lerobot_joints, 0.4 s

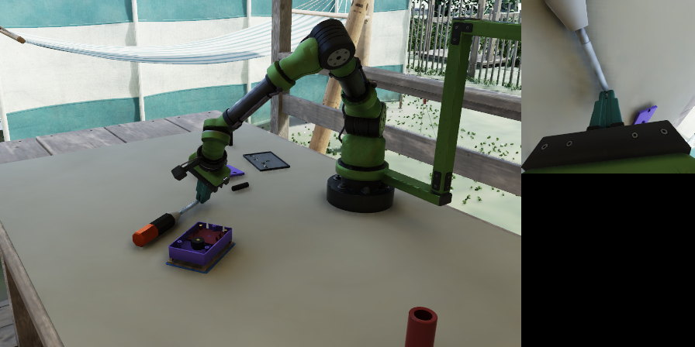R joints -32 47 -54 115 4 37 129, 355 -181 28, -8 -48 -87, 33 -84 43, 2. Camera 923 906 548, -53 -77 -35, -83 56 1
{"j1.pos": -31.6, "j2.pos": 46.8, "j3.pos": -54.1, "j4.pos": 115.2, "j5.pos": 3.8, "j6.pos": 37.2, "j7.pos": 128.9, "grip.pos": 2}

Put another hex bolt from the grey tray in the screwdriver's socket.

{"j1.pos": -32.4, "j2.pos": 49.2, "j3.pos": -54.7, "j4.pos": 113.0, "j5.pos": 1.8, "j6.pos": 41.0, "j7.pos": 128.8, "grip.pos": 3}
